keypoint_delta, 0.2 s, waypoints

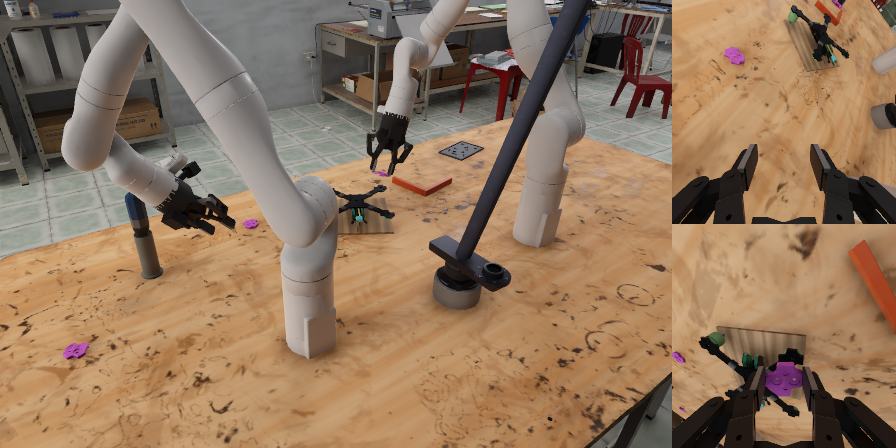R 130 566 1252, -25 93 -27, 97 26 1, 41. L -259 540 893, 56 75 36, 82 -44 -35, 58. Camera 1433, 0 52 86, 100 0 0

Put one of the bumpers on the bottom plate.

R501512499511503500492497500 L476498468484526481471513491
